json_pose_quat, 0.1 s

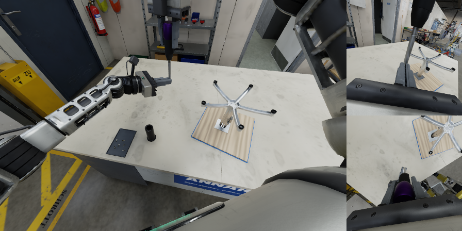R 545 -149 417, 1 -1 -100, -81 -59 0, 37. L 544 -140 270, 17 -97 -19, -99 -17 0, 2. Base. Head -18 50. Camera 114 -24 577, 61 -20 -77, -31 -95 0
{"right": {"position": [0.545, -0.149, 0.417], "rotation": [0.001, 0.892, -0.452, 0.004], "gripper": 0.037}, "left": {"position": [0.544, -0.140, 0.270], "rotation": [0.408, 0.590, -0.498, 0.487], "gripper": 0.002}, "base": [0.000, 0.000, 0.000], "head": [-0.313, 0.873]}

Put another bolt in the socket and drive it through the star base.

{"right": {"position": [0.546, -0.152, 0.416], "rotation": [0.001, 0.919, -0.395, 0.002], "gripper": 0.027}, "left": {"position": [0.544, -0.140, 0.271], "rotation": [0.409, 0.590, -0.497, 0.488], "gripper": 0.000}}
